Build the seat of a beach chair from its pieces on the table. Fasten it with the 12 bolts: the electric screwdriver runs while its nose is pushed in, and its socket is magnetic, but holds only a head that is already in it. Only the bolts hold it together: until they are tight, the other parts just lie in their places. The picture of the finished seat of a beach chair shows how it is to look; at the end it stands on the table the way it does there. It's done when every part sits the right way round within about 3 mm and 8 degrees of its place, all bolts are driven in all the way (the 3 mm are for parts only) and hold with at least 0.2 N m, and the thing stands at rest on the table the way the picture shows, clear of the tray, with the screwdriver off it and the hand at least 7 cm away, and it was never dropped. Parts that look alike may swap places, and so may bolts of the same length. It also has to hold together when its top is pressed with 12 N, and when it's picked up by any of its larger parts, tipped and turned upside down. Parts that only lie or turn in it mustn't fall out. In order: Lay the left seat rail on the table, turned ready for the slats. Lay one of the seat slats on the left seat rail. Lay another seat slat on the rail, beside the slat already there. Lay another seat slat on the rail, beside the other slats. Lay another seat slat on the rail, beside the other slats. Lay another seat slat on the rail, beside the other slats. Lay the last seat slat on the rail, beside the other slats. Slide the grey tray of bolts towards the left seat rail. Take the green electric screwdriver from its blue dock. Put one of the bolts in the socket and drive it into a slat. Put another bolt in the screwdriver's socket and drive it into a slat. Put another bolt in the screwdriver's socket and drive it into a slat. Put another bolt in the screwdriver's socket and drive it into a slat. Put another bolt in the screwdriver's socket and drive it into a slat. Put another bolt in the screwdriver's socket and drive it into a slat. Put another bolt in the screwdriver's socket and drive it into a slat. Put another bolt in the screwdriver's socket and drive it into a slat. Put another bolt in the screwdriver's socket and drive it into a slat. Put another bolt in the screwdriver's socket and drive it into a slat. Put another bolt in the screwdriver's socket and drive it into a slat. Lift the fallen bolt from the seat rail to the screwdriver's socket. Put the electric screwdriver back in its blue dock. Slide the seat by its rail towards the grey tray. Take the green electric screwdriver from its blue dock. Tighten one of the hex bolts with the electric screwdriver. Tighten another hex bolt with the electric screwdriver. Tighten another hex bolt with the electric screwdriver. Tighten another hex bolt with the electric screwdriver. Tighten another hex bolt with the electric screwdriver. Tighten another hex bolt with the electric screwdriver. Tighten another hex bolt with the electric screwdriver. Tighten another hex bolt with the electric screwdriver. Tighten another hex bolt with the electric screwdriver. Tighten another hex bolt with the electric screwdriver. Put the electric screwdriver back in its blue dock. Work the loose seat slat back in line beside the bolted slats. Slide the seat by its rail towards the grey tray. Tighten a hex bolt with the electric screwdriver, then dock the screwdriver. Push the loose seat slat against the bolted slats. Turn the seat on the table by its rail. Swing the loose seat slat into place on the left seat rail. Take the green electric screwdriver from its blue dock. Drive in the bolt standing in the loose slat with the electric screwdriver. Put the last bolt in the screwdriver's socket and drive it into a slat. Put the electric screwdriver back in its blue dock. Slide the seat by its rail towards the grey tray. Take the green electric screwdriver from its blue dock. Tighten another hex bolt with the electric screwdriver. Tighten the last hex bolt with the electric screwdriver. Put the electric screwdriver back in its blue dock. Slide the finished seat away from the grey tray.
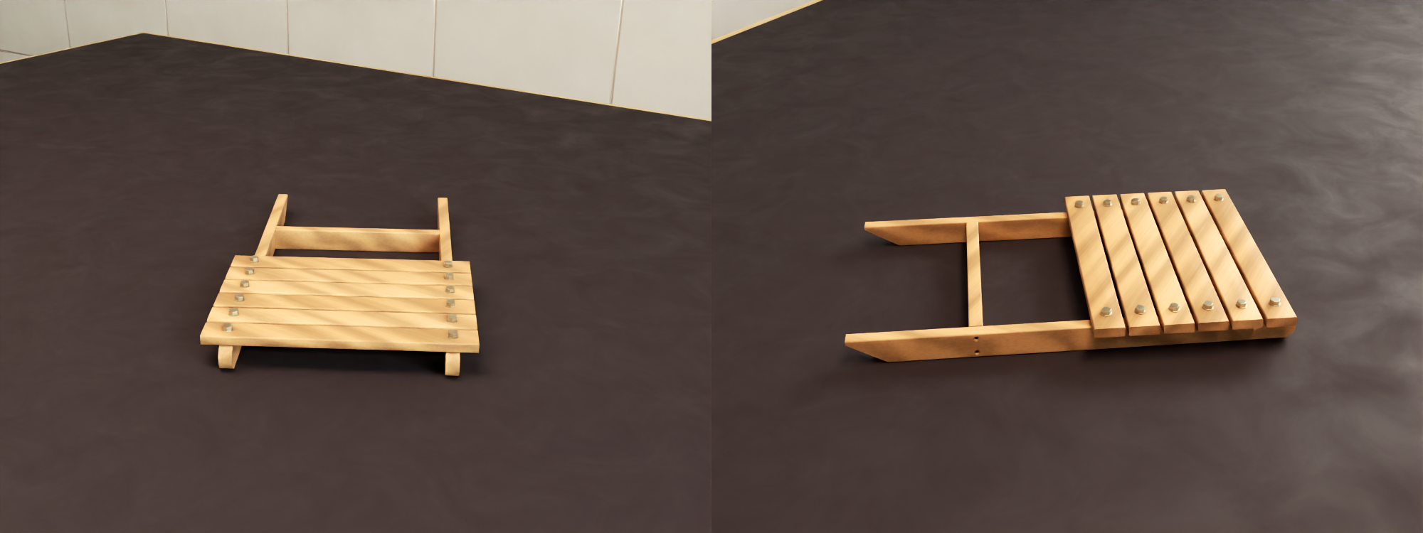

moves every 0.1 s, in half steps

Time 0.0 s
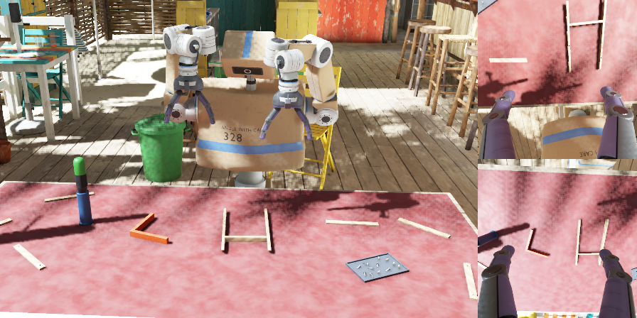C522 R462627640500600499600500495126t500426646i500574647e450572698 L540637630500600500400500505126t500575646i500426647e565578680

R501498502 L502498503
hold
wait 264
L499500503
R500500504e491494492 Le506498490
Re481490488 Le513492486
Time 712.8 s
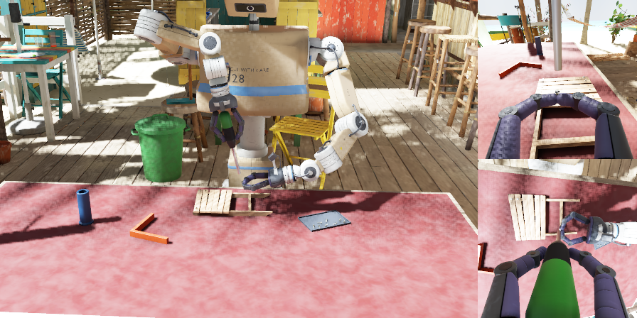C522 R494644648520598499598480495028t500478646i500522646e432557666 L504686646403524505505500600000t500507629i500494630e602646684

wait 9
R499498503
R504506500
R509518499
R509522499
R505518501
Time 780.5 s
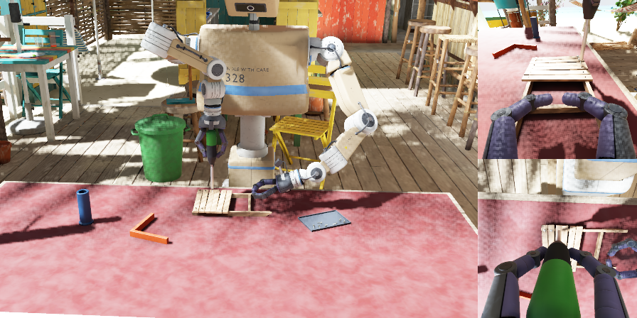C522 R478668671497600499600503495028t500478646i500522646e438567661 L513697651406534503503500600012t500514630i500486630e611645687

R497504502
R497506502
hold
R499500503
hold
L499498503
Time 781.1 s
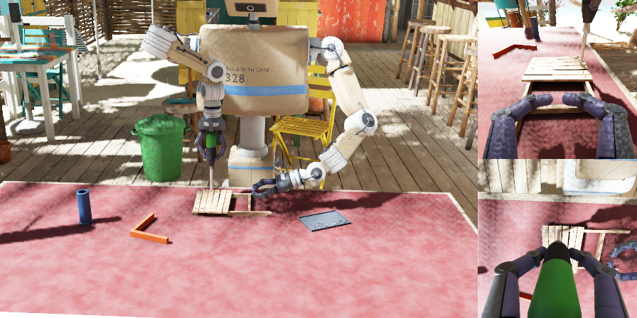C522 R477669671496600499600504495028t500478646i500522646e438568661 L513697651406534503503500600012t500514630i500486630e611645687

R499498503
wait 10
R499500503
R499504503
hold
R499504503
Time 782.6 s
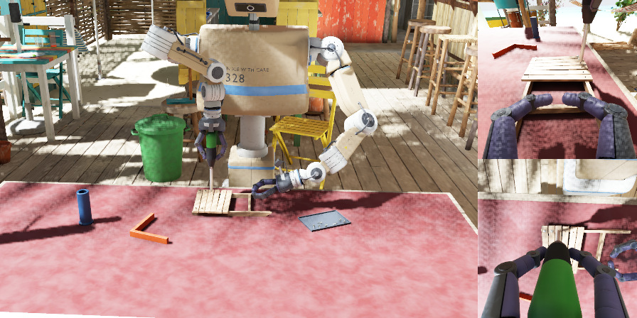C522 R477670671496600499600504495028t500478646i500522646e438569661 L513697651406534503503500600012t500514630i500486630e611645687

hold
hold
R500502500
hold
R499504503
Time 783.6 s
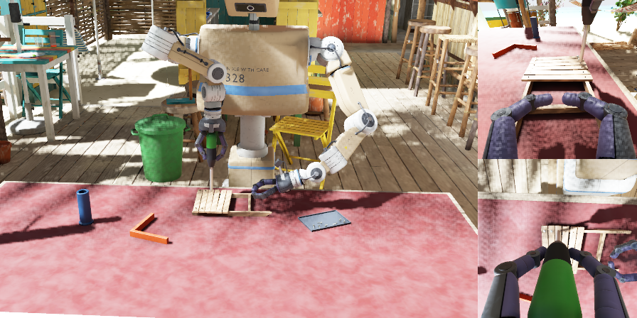C522 R478670671496600499600504495028t500478646i500522646e438569661 L513697651406534503503500600012t500514630i500486630e611645687

R497504502
hold
hold
hold
hold
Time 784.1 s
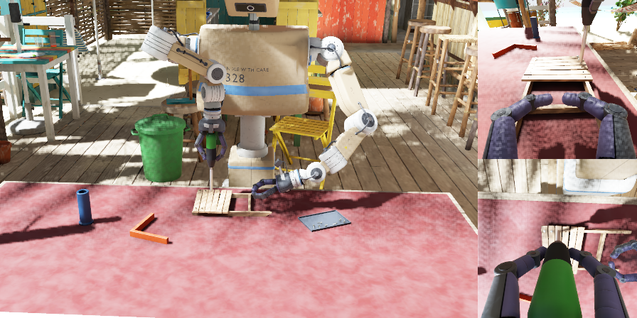C522 R477671671496600499600504495028t500478646i500522646e438570661 L513697651406534503503500600012t500514630i500486630e611645687

R499502503
hold
hold
hold
R499498503
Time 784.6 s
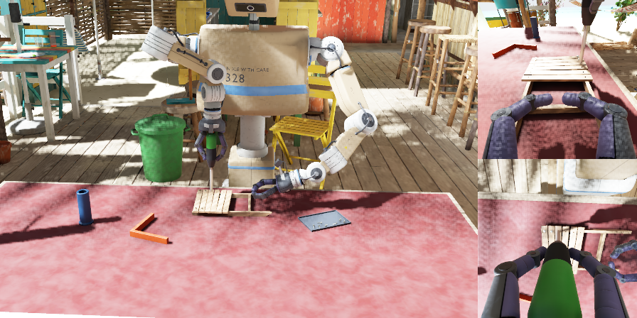C522 R477671671496600499600504495028t500478646i500522646e438570661 L513697651406534503503500600012t500514630i500486630e611645687

hold
R499498503
hold
hold
hold
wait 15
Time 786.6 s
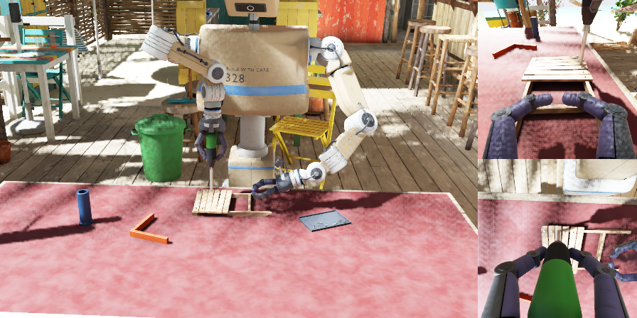C522 R477670671496600499600504495028t500478646i500522646e438569661 L513697651406534503503500600012t500514630i500486630e611645687

hold
hold
hold
hold
hold
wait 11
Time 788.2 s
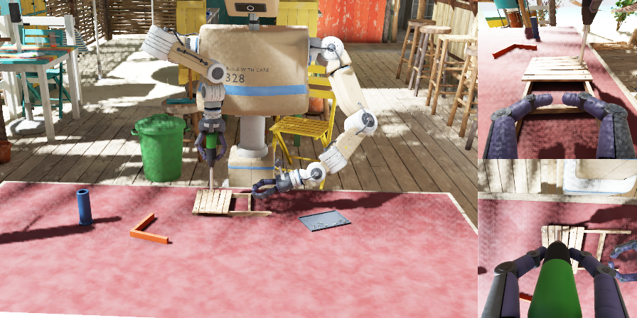C522 R477670671496600499600504495028t500478646i500522646e438569661 L513697651406534503503500600012t500514630i500486630e611645687

hold
hold
hold
hold
hold
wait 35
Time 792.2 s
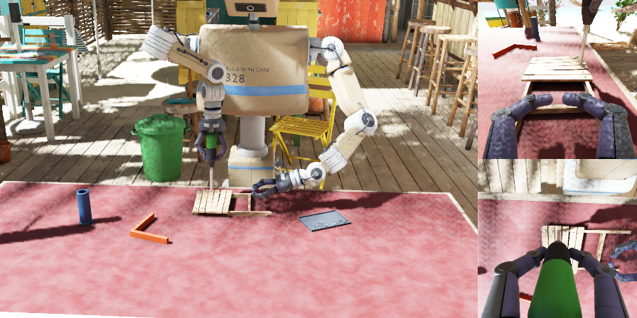C522 R477670671496600499600504495028t500478646i500522646e438569661 L513697651406534503503500600012t500514630i500486630e611645687

hold
hold
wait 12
R498498501 L504486500497500499500
R498496501 L514470496t500499500i500501500
R490496494508500493500 L525462490486504496500
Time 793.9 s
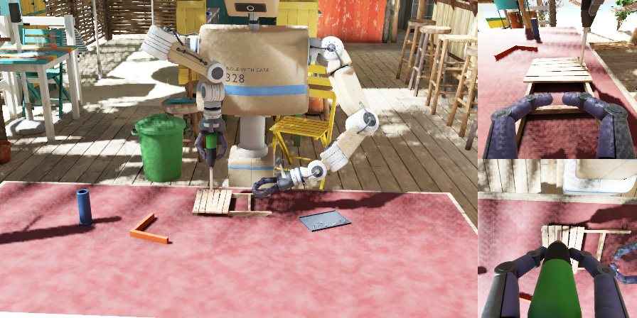C522 R477670671496600499600504495028t500478646i500522646e438569661 L514694651406535502503501600012t500514630i500486630e613644687

R477498481518500483500e417508513 L530464485469512490500
R464500470524500474500 L538466478449520483500
R460502467525500472500 L546470476433530476500
R461506469525500472500 L551474473421540472500
R465510472525500472500i500460479 L551480473417546469500i500501500
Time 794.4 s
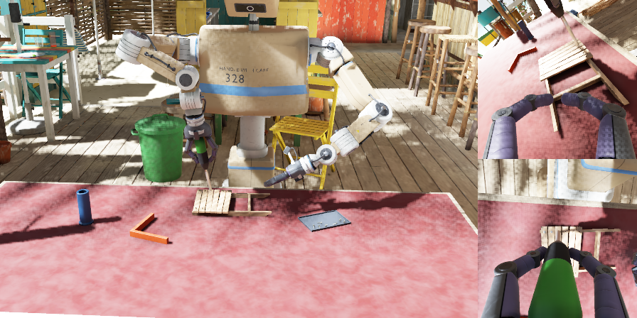C522 R470671664517597520599484494028t500478646i500522646e415574666 L525687645414551501527544586010t500514630i500487630e623634682

R474506478518500480500 L550484471415554466500t500499500i500502499
R488496491508500491500 L547488473419560464500t500497499i500505498
R499486498 L546490476424564465500t500495497i500508496
R501480502 L547492477426568464500t500495498
R501470502497500502500 L546494476432572463500t500501501i500498502e492446458
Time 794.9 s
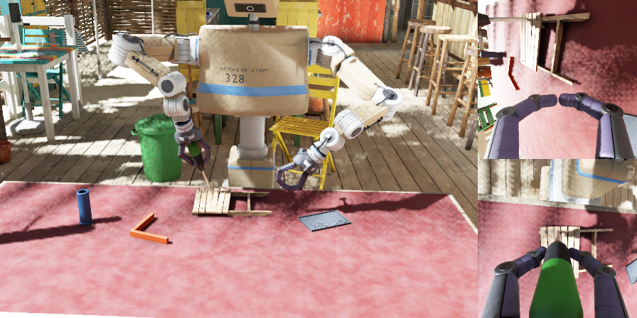C522 R467671661526592528597475492028t500478646i500522647e410576668 L538685637433574497573567512000t500509627i500494627e627621674

R503456501494502501500 L545494474436576461500
R518442494491502501500 L543496475442580460500
R536434486487502501500e519454501 L543500475446584459500t500500501
R554432478481502504500 L545504474453588458500
R567438473477502504500 L546508476459590457500
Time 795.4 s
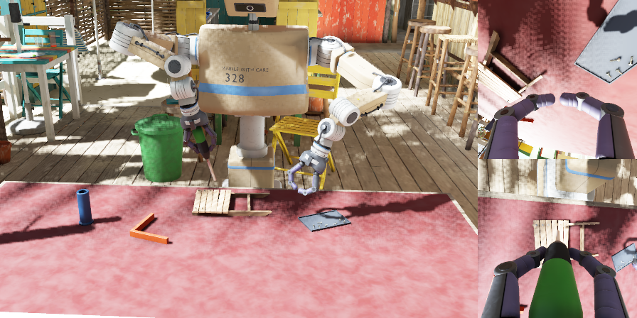C522 R474657658525595518597476493028t500478646i500522647e412566669 L550686630459591494566525430005t500511630i500489630e623608665

R571448471477502504500 L549516476464590458500
R570452469479502503500 L549522476469594458500
R563458473483502503500 L546530476476590458500
R556464477487502501500 L541540479482584462500
R541474483491502501500 L530542485489564469500
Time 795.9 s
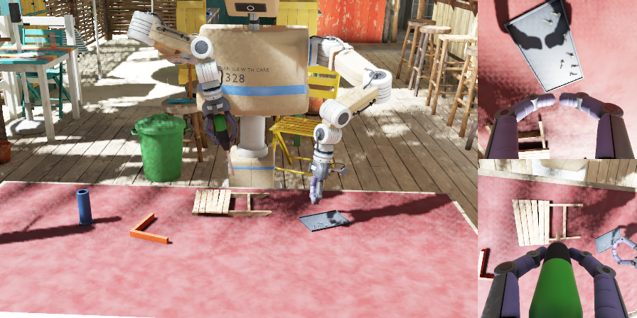C522 R491646649522598501598478495028t500478646i500522647e427558666 L564694624488599492496491401005t500511630i500489630e613603658

R530478487 L519536489493546476500
R518482494497500499500 L512532493496528486500
R507490500497500499500e508492502 L511530496
L508522498499504498500
hold
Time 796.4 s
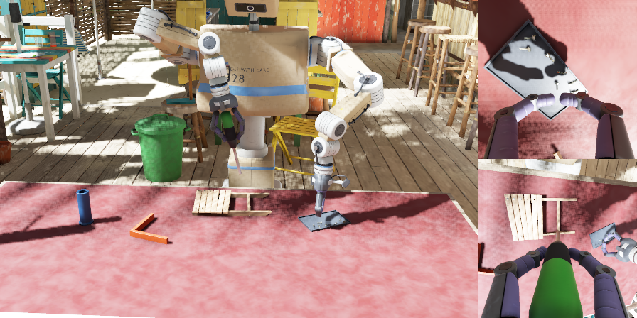C522 R495644647522598498598478495028t500478646i500522647e431556666 L568703621497600491471490405005t500511630i500489630e607606656

hold
L499496503
hold
hold
hold
hold
hold
hold
hold
hold
hold
hold
hold
hold
hold
hold
hold
hold
hold
hold
hold
hold
hold
hold
hold
hold
hold
hold
hold
hold
hold
hold
hold
hold
hold
hold
hold
hold
hold
hold
hold
hold
hold
hold
hold
hold
hold
hold
Ri500460478
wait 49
L499500503
L498510501500498500500
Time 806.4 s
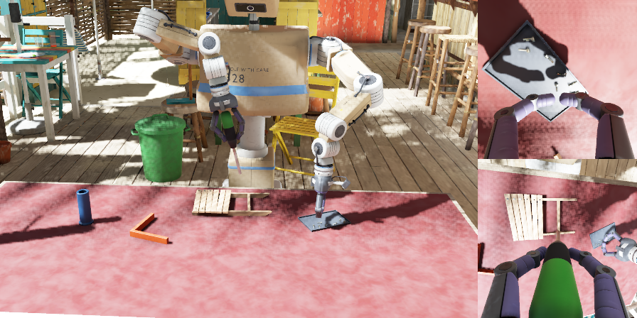C522 R495644647522598498597478495028t500478646i500522646e431556666 L568704621497600491471490405005t500511630i500489630e607606656

L498520501
L497522502
L497516502
L498508501
L499500503
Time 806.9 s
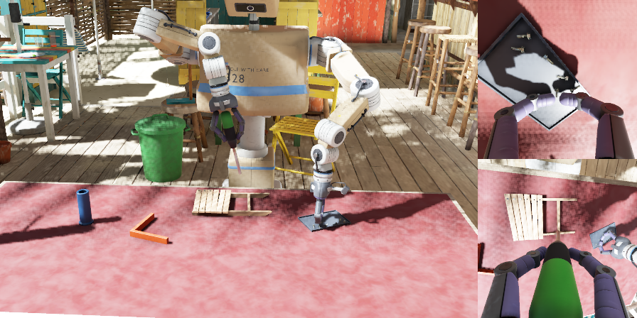C522 R495644647522598498597478495028t500478646i500522646e431556666 L568709620497600491472490405005t500511630i500489630e605609657

hold
Rt500527488
hold
L499500503
L499502503
L500504504
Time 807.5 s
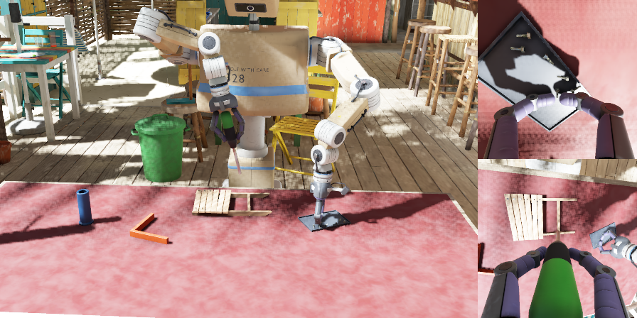C522 R495644647522598498597478495028t500478646i500522646e431556666 L568709621497600491472490405005t500511630i500489630e605609657

L501504502
L501504502
L499504503
hold
hold
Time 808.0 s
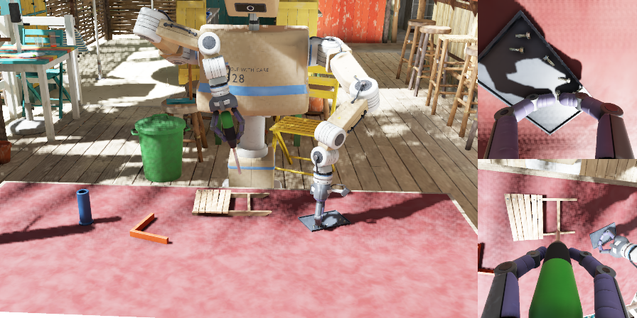C522 R495643647522598498597478495028t500478646i500522646e431556666 L568710621497600491472490405004t500510630i500490630e604610657

Lt500501501
hold
Li500499502
Lt500496500i500504501
Lt500495500
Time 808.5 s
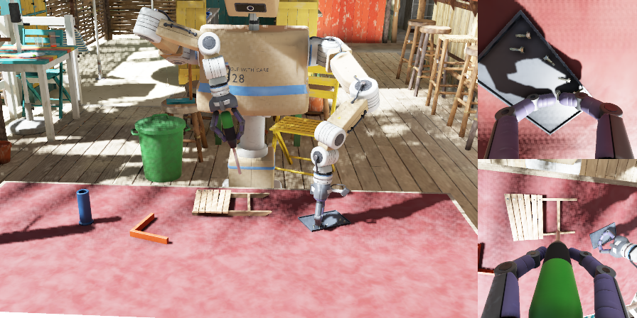C522 R495644647522598498597478495028t500478646i500522646e431556666 L568710621497600491472490405001t500509630i500492630e604610657

Li500504501
Lt500500499i500501500
Lt500498498i500505498
Li500505497
L499498503t500496498i500506497
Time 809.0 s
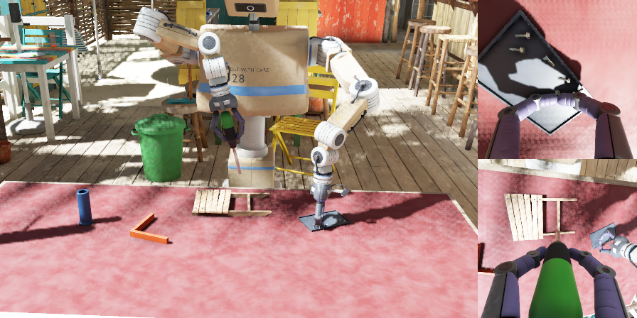C522 R495644647522598498597478495028t500478646i500522646e431556666 L568711621497600491472490405000t500507630i500493630e604610657

hold
Lt500495497i500507496
Li500508496
Lt500494497i500509495
Lt500494496
Lt500493496i500510494
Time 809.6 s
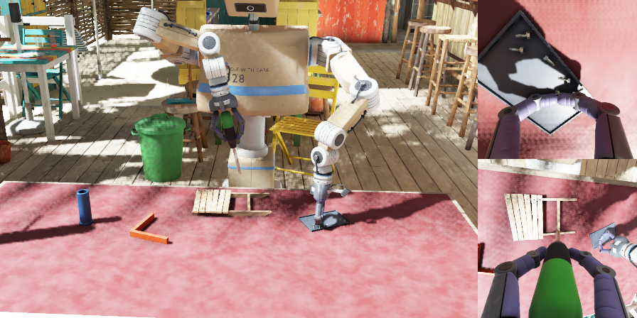C522 R495644647522598498597478495028t500478646i500522646e431556666 L568710621497600491472490405000t500507630i500494630e604610657

Li500511493
Lt500493495i500512493
Lt500492495
Li500513492
Lt500491494i500514491
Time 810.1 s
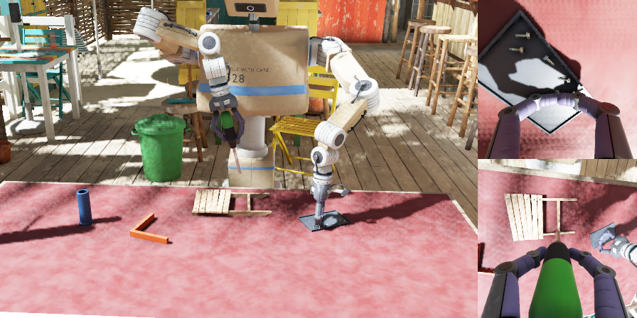C522 R495644647522598498597478495028t500478646i500522646e431556666 L568710621497600491472490405000t500507630i500494630e604610657

hold
L499488503t500490493i500515490
L496466505
L491450505499492503500i500516489
L486450508501480509500
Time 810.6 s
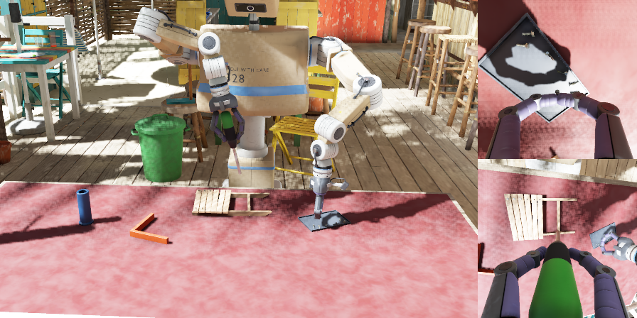C522 R495644647522598498597478495028t500478646i500522646e431556666 L567704621496599490476489404000t500507629i500494630e606607657

L481452511504462519500
L473450513509444527500
L465450516516430535500
L458452520521418541500
L456460523527414542500
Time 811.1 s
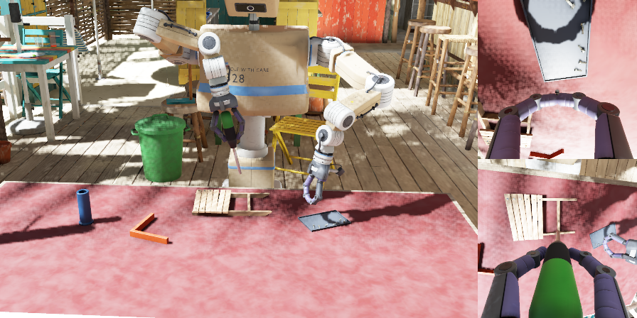C522 R495643647522598498597478495028t500478646i500522646e431556666 L559693624476597492527499404000t500507629i500494630e616607660

L453466523534412543500
L453474523540416541500
L453480523545418541500
L452484525550420543500
L455490526555426540500
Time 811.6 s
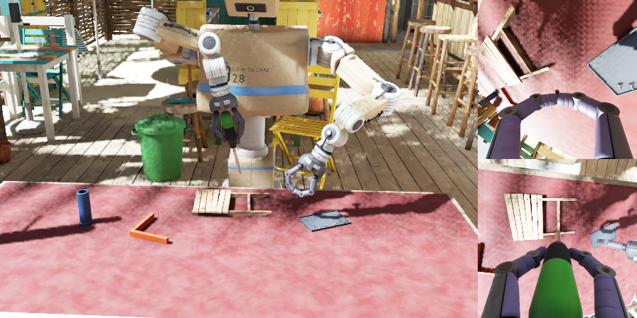C522 R495644647522598498597478495028t500478646i500522646e431556666 L544686630443582496578552465000t500507629i500494630e623616668

L456494528560430539500
L456496528564432539500
L455496531569436536500
L454496529574440536500
L450496529578444536500e486546527
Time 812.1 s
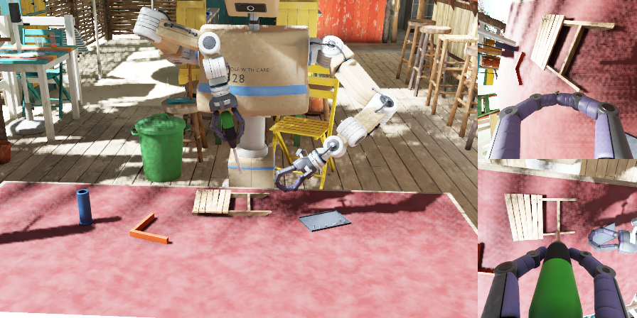C522 R495643647522598498597478495028t500478646i500522646e431556666 L532685637420560500553570547000t500507629i500494630e624628677

L447498528580450535500
L443498529585454534500
L438500529587460535500
L437500527583468531500i500516488
L440502523570476524500
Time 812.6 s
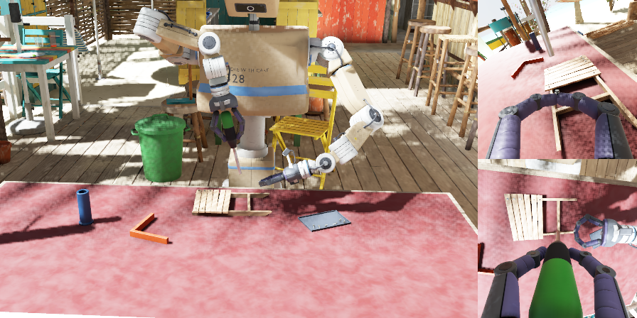C522 R495643647522598498597478495028t500478646i500522646e431556666 L517685644406533504512522597000t500507629i500494630e615640683

L445502520552484518500
L451504515535492512500
L458504508517496506500
L464504505
L474504503
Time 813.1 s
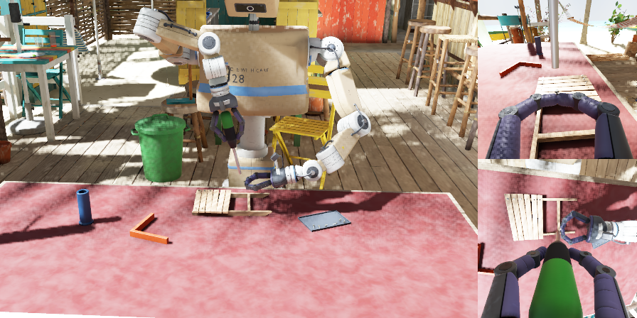C522 R495644647522598498597478495028t500478646i500522646e431556666 L505686646403524505505500600000t500507629i500494630e605646684

L485500502
hold
hold
hold
hold
hold
hold
hold
hold
hold
hold
Lt500491494
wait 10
R503508501
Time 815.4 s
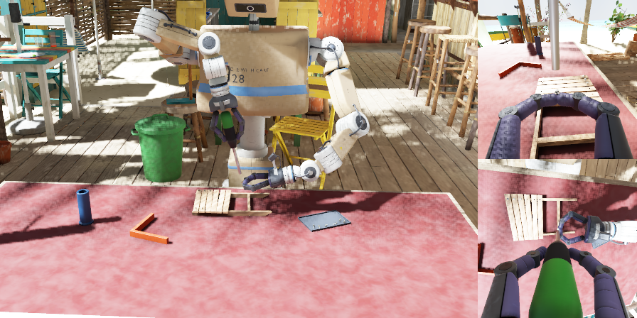C522 R495644647522598498597478495028t500478646i500522646e431556666 L504687646403524505505500600000t500507629i500494630e603646684

R507520500
R508526502
R505520504 Li500516487
R502510503
hold
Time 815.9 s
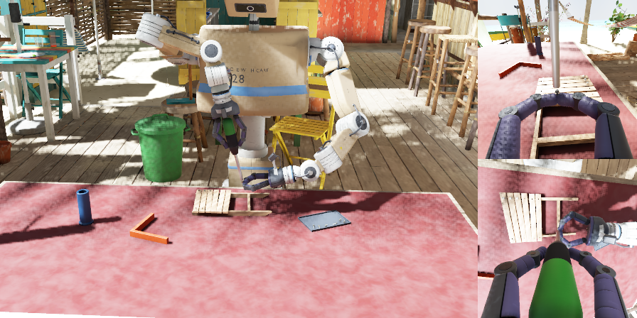C522 R497649647522598498597478495028t500478646i500522646e433560664 L504687646403524505505500600000t500507629i500494630e603646684

R499496503
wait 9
R499500503
R499504503
R499504503 Li500517487
R499502503
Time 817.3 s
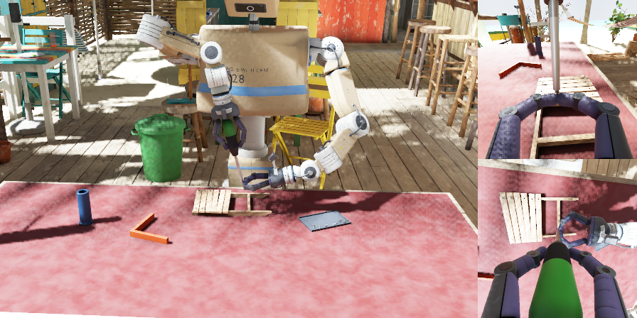C522 R497651647522598498597478495028t500478646i500522646e433561664 L504687646403524505505500600000t500507629i500494630e603646684

R500500504 Lt500491495
R500502504
R502502503
R502502503 L499494503
R502504503
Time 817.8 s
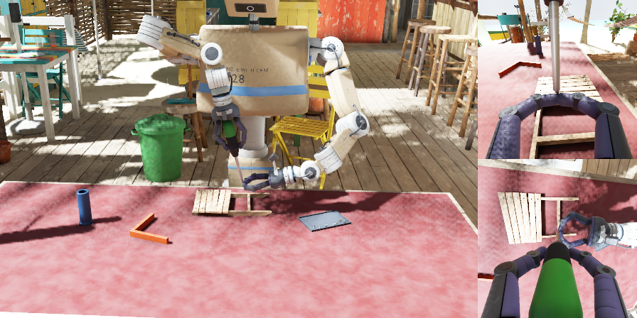C522 R497651647522598498597478495028t500478646i500522646e434562664 L505687646403524505505500600000t500507630i500494630e603646684

R499504503
R499506503
hold
R502504503
R501504502 Li500517486
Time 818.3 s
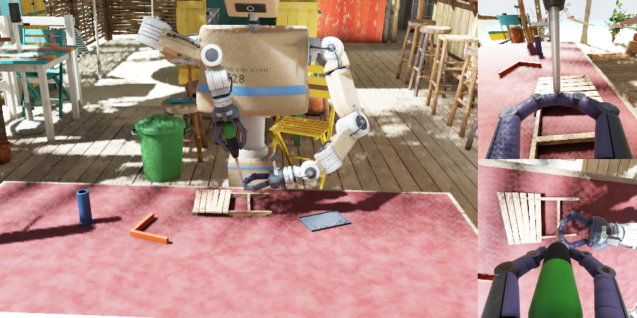C522 R497652647522598498597478495028t500478646i500522646e434562663 L505687646403524505505500600000t500507630i500494630e603646684

hold
R499502503
Lt500490494i500515490
hold
R501496502
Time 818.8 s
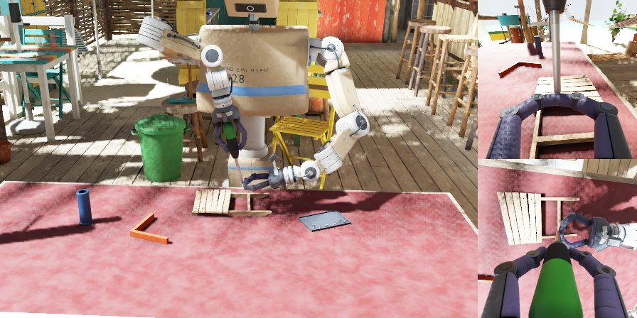C522 R497653647521598498598478495028t500478646i500522646e434563663 L505687646403524505505500600000t500504629i500495630e603646684

R499492503 Li500516489
R499492503
R499494503 Lt500490493
hold
L499498503
hold
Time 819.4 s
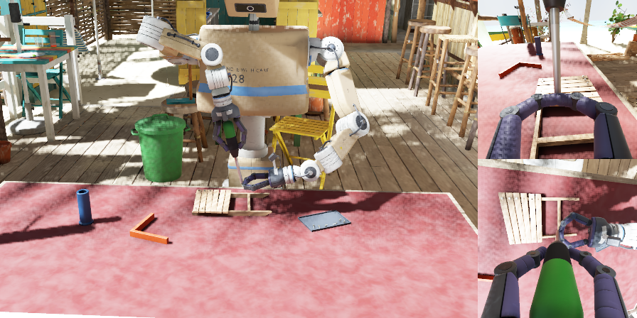C522 R497652647521598498598479495028t500478646i500522646e434562664 L504687646403524505505500600000t500504629i500495630e603646684

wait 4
R499494503 Lt500494495i500511492
Lt500503499i500501498
R499492503 Lt500509501i500492500
R497492502 Lt500510501i500490501
R481488499499500503500 Lt500507501
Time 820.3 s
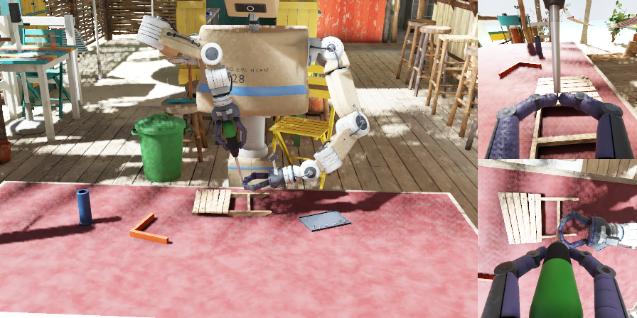C522 R497651647522598498598478495028t500478646i500522646e433562664 L504687646403524505505500600005t500512630i500491629e603646684

R465488495501500506500 L501498502
R447494480500500512500e492486507 L515496503501498497500
R436506465501500518500 L533494504500498496500
R437516458500500521500 L539510512499496491500
R441526458501500522500 L536530523500496488500
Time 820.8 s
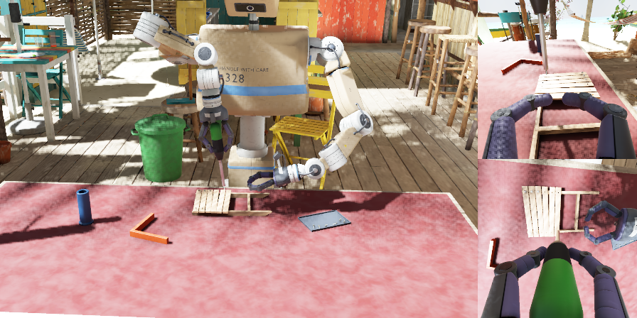C522 R483653641510599499599490495028t500478646i500522646e432560665 L510687647404528503503500600012t500515630i500486630e608646686

R452532470501500518500 L520538527501496490500
R467536482501500513500 L509538527499496491500
R482534492499500510500 L499530522
R495526499 L498520517500498496500
R498514501499500503500 L497512511
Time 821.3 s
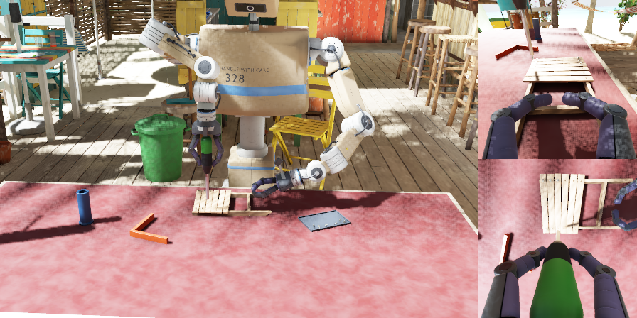C522 R476662636499600500600501495028t500478646i500522646e437565662 L513697652406534500500500600012t500515630i500486630e610648692

hold
L499498503
R499494503498500501500
hold
hold
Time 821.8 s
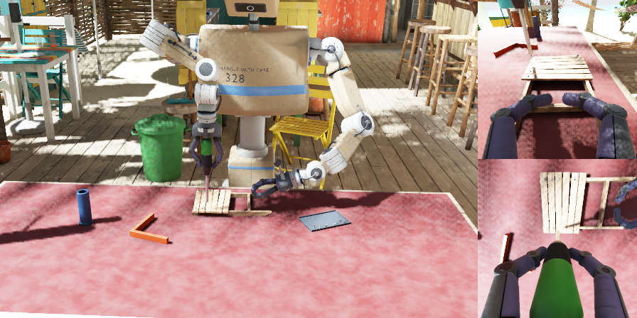C522 R476663636498600500600502495028t500478646i500522646e437565662 L513697652406535500500500600012t500515630i500486630e610648692

hold
hold
hold
hold
hold
R499496503
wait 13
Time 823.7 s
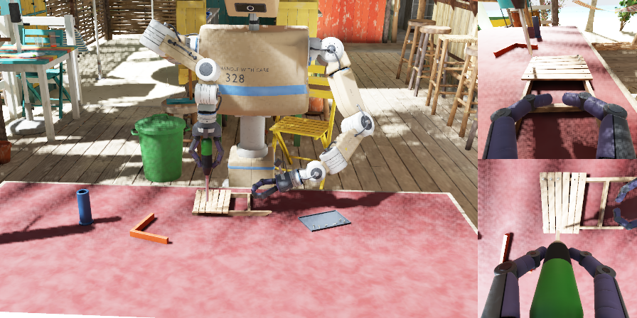C522 R476663636498600500600502495028t500478646i500522646e437565662 L513697652406535500500500600012t500515630i500486630e610648692

hold
hold
hold
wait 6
R502502503
R504512507
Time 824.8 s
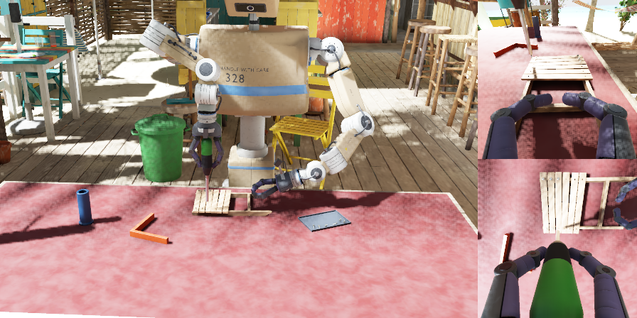C522 R476663636498600500600502495028t500478646i500522646e438566662 L513697652406535500500500600012t500515630i500486630e610648692

R504514507
R503510505
R501504502
R499500503
hold
